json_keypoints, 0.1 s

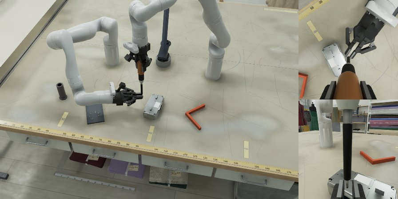R 427 -66 101, -42 89 -19, 90 43 0, 12. L 418 -46 311, 0 0 -100, -52 -85 0, 36. Camera 1592 259 1328, -68 -15 -72, -21 98 -1
{"right": {"points": [477.5, -172.3, 122.9, 412.8, -72.5, 100.6, 441.7, -58.8, 100.6]}, "left": {"points": [418.1, -45.6, 430.9, 403.4, -70.0, 311.0, 432.9, -22.2, 310.8]}}

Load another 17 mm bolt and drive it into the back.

{"right": {"points": [473.0, -177.9, 126.3, 410.8, -77.2, 101.2, 440.1, -64.3, 100.6]}, "left": {"points": [416.1, -41.6, 432.8, 410.8, -50.8, 312.8, 421.5, -33.4, 312.7]}}
